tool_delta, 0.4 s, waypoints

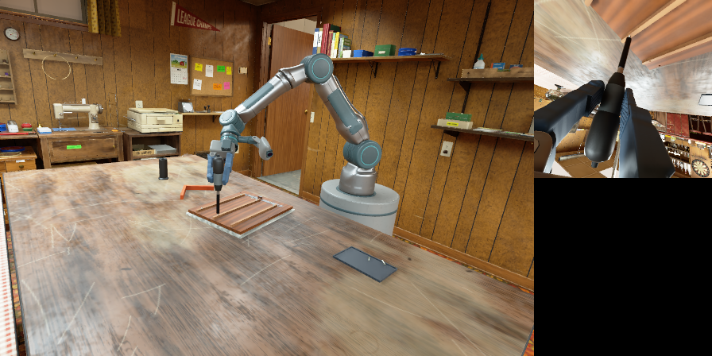R -125 296 951, -2 67 -74, 100 -1 -3, 30. Base. Camera 1213, 2 28 96, 100 -7 0

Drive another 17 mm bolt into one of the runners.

R499501500500500500491
